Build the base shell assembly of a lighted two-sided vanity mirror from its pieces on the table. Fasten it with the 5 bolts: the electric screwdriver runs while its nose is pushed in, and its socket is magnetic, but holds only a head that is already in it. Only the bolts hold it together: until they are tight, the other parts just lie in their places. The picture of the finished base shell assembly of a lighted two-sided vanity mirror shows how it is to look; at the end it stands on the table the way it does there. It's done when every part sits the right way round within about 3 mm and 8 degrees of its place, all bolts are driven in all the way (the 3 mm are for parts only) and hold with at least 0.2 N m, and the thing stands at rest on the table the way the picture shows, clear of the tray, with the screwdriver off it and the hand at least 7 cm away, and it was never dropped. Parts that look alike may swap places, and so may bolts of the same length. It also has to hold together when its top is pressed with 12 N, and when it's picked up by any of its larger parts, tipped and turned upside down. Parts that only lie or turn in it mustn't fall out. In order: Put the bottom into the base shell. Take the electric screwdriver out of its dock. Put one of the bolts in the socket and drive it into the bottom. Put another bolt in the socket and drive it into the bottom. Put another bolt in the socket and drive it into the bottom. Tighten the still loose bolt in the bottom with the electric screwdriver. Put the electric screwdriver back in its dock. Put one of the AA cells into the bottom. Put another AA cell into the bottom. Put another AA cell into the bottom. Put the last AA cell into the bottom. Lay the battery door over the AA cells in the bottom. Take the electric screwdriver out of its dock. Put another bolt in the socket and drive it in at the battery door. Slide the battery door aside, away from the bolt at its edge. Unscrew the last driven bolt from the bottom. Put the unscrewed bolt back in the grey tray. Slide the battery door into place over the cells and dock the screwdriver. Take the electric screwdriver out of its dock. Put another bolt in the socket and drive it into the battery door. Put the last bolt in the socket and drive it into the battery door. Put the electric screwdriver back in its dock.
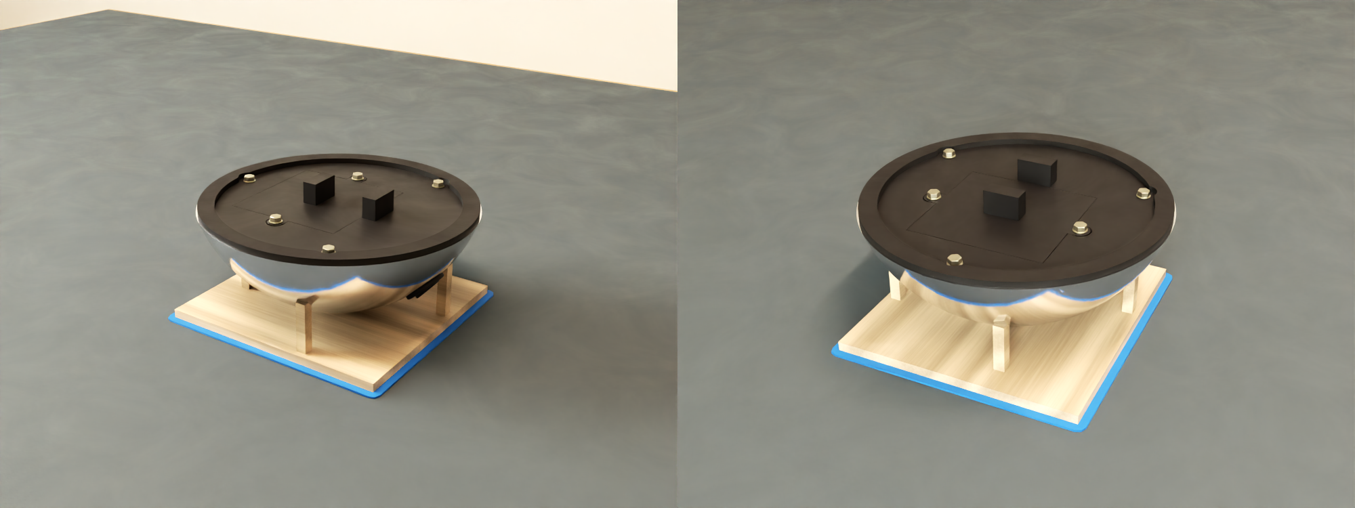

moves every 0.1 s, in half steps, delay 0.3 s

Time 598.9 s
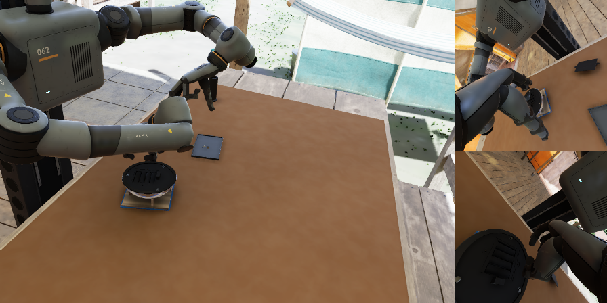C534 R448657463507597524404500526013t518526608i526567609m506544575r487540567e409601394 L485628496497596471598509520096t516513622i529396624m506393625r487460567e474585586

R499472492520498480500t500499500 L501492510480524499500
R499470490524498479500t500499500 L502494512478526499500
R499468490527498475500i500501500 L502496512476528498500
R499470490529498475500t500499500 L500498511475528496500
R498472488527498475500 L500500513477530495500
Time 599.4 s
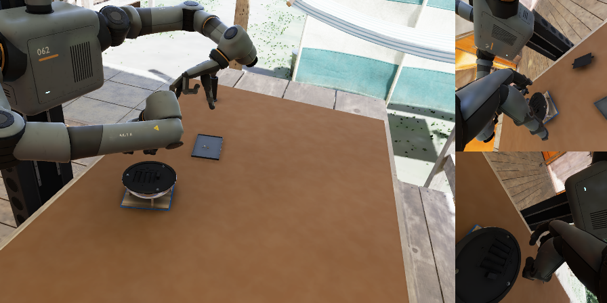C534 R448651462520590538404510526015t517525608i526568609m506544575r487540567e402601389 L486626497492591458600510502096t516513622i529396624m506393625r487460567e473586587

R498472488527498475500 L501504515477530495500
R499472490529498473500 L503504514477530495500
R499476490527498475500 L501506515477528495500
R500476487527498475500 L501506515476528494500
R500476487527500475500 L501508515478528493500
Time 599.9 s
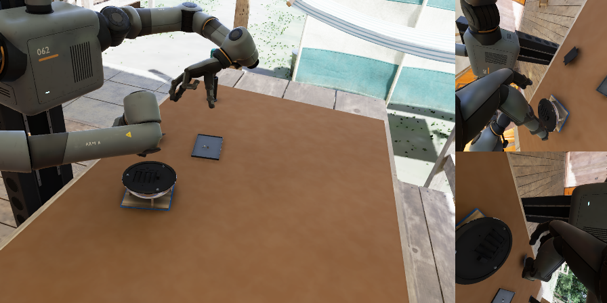C534 R448643459538570560408525529016t517524608i526569609m506544575r487540567e388603381 L486626499481580442596503473096t517513622i529396624m506393625r487460567e471587589

R500478489527500475500 L501508515478528493500
R499478492527498473500 L501508515478530493500
R499478492529498473500 L501510515478530493500
R500480489529498475500 L498512513480530492500t500498501i500499500m500502500
R500482489527498475500 L498512513480530490500
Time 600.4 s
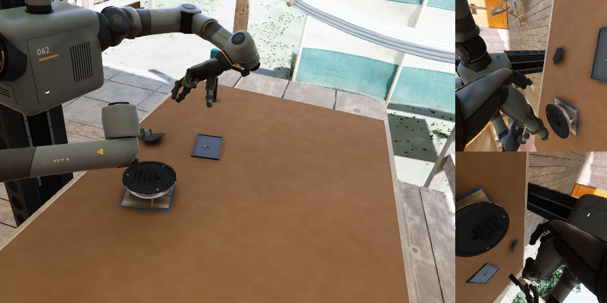C534 R449636457551542575415538536016t517524608i526569609m506544575r487540567e374607378 L486628502469567433585489449096t517513622i529396624m506393625r487460567e470589590

R501482491527498475500 L498510513480528490500t500497501i500501500m500501500
R502482493527498475500 L498512513480528490500t500499500i500502501
R502484493527500475500 L498512511480530490500t500490503i500507502m500505501r500500498
R501488496524500477500 L498514511479530488500t500477504i499514502m500513500r500500497
R501490496522498479500 L498514511481530488500t501469503i499517502m500517500r500500497
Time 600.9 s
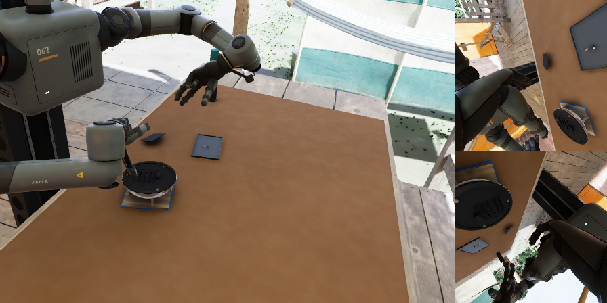C534 R450629455555505583425547547016t517524608i526569609m506544575r487540567e363616380 L485630505454556431564468430096t517510623i529397624m506395625r487460567e469591591

R501492497519498483500 L498514511481530488500t501471501i499515500m500515499r500500497
R501496497516500486500 L498516511481530490500t501477497i499512499m500512499r500500497
R500498500513500489500 L496516512481530490500t501487496i500509498m500508499r500500497
R500500500507500491500 L496514512481530488500t499508497i499506498m500510500r500500505
R500500500504500494500 L495514510483530487500t499518499i500497499m500501500e497492503
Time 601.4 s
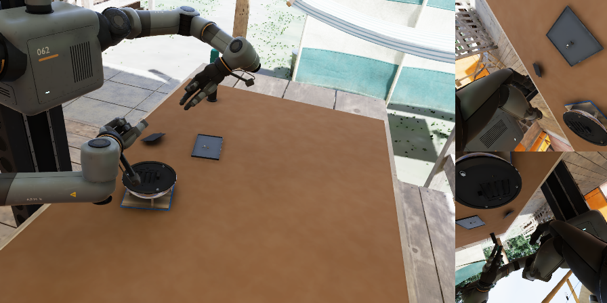C534 R451626454553480582433550555016t517524608i526569609m506544575r487540567e360623383 L484633507441550436541450424046t517477626i527417626m506413625r487460563e468592592

L495516510483530487500t499512500i500501500m500505500r500500505
R500502500 L497518510483532487500t500505500i500499500m500501500
L494520508483532487500t500499500i500501500m500501500
L494518506485530488500t500496500i500505500m500504500
L494518508485530488500t500495500
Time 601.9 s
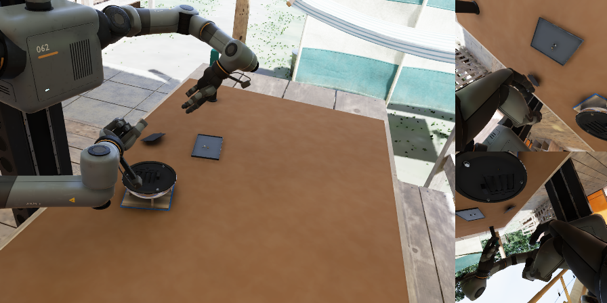C534 R451626454552473581436550558016t517524608i526569609m506544575r487540567e359625385 L481637510428547448509433427044t517483623i526423625m506423624r487460567e467591594

L493518509485532486500m500504500
L492518507485532486500t500495500i500505500m500506500
L492520507485532486500t500492500i500505500m500509500
L492520507485532488500t500496500i499506500m500505500
L492520507485532488500t500497500i500505500m500505500
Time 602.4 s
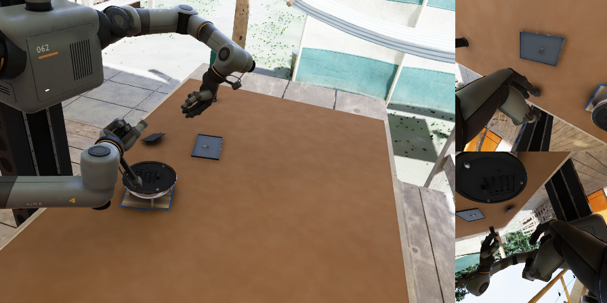C534 R451626454552473581436550558016t517524608i526569609m506544575r487540567e359625385 L479641512421549462483424437035t517479623i526428625m506427624r487460567e466591595

L492520507487532488500t500497500i500505500m500504500
L489520506487534488500i500505500m500504500
L489522504487534488500t500497500i500504500m500504500
L489524504488534490500t500496500
L489522506490534489500t500499500m500501500
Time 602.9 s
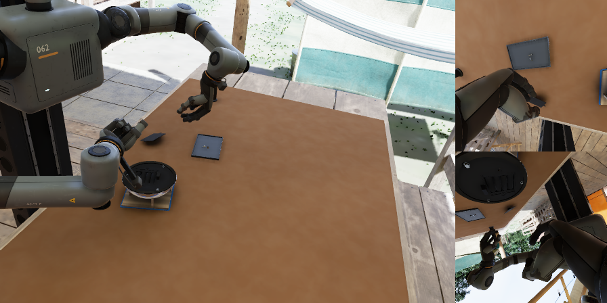C534 R451626454552473581436550558016t517524608i526569609m506544575r487540567e359625385 L475647514418554480457420458019t517472623i525436625m506436624r487460567e464590596

L489522506490534489500t501489497i499506498m500505498r500500498
L487522505490534489500t502480493i499511496m500510496r500500497
L486524503490534491500t502479492i499511496m500510495r500500497
L488524502490534491500t501489496i500505498m500506498r500500497
L488524502490534491500t499511504i501494502m500492503r500500503
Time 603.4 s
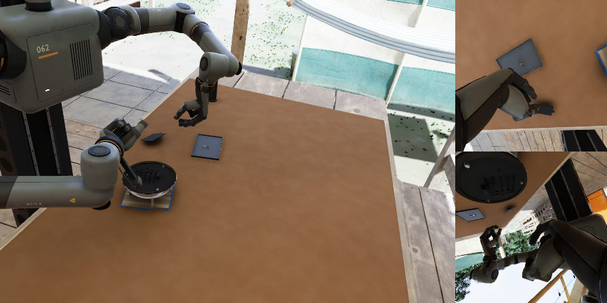C534 R451626454552473581436550558016t517524608i526569609m506544575r487540567e359625385 L472653517421562501439422483006t518464622i525442624m506442623r487460566e463590597

L486524503491536493500m500492504r500500503
L484524503491536493500m500493503
L484526503493536492500
L488524502494532494500
L488520502494528496500
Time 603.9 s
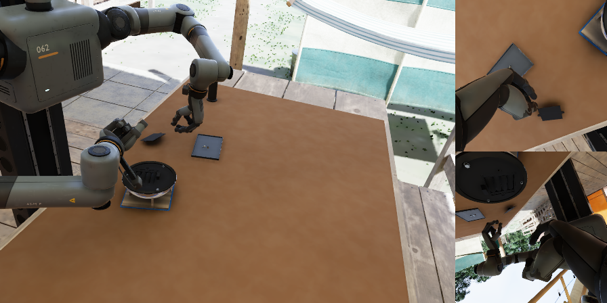C534 R451626454552473581436550558016t517524608i526569609m506544575r487540567e359625385 L468660519430568520432427512007t517464623i525441624m506441624r487460566e462591598

L490518501497524497500
L492516501497520497500
L494512500497516499500
L496508501497512499500
L498504501499508498500
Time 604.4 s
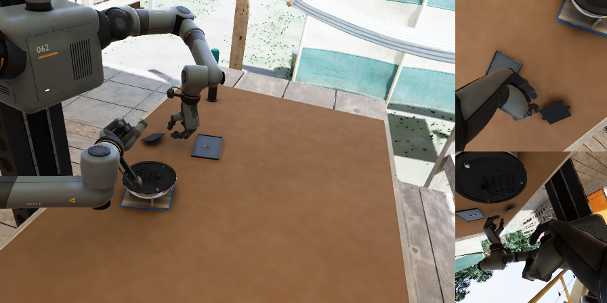C534 R451626454552473581436550558016t517524608i526569609m506544575r487540567e359625385 L464666521441573535435432534010t517467623i525440624m506440624r487460566e462593598

hold
hold
hold
hold
hold
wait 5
